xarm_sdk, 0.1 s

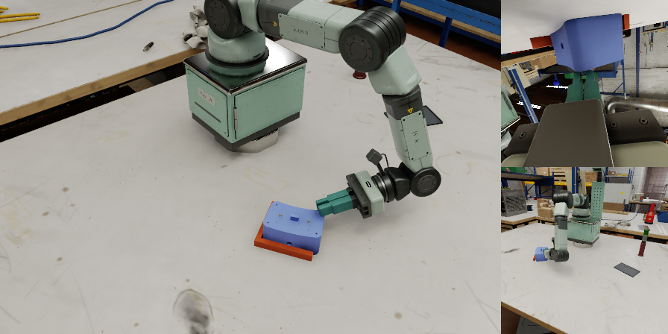R 407 -108 80, -44 -87 -24, 89 -45 0, 6. Camera 875 -688 816, -59 48 -65, 63 78 0
arm.set_servo_cartesian([406.9, -107.8, 79.7, -180.0, 76.3, 63.4])
arm.set_gripper_position(56)

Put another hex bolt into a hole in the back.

arm.set_servo_cartesian([406.9, -107.8, 78.7, -179.9, 76.3, 63.4])
arm.set_gripper_position(191)
